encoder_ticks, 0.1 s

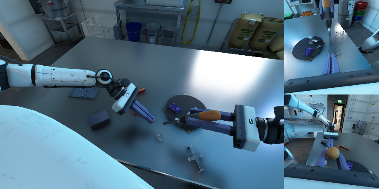R joints 60 41 -79 91 -36 47 97, 439 34 940, -13 96 -26, 99 11 -7, 34. L joints 50 71 -77 106 -56 41 -74, 414 176 830, 13 -77 -63, -98 -20 3, 3. Torso joints 353. Base. Head 33 47. Camera 137 43 1321, 57 37 -74, 54 -84 0
2733,2511,1152,3088,1636,2582,3156,34,2614,2852,1173,3250,1410,2519,1208,3,353,0,0,2048,2420,2588

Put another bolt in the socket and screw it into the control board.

2732,2504,1149,3087,1633,2575,3156,0,2606,2824,1157,3241,1404,2485,1179,5,352,0,0,2048,2419,2588
